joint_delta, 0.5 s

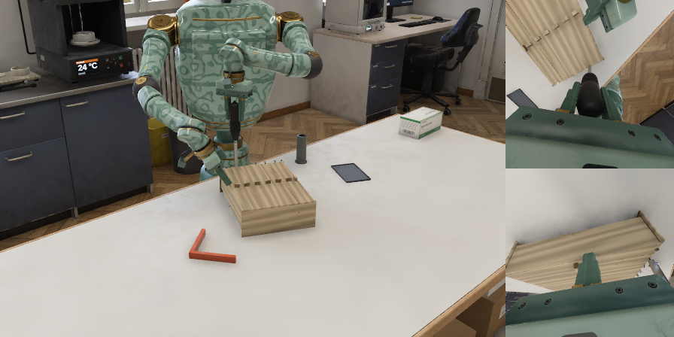R joints 66 17 -71 52 114 -80 -49, 568 -75 101, -4 51 -86, -100 -9 0, 0. L joints 80 5 -72 89 123 -134 93, 440 -28 271, 1 0 -100, -58 -81 -1, 35. Torso joints 367. Base. Camera 2092 -255 834, -90 16 -41, 17 99 0

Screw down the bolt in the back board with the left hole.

R498496498493497502496501 L501498502493500500495465
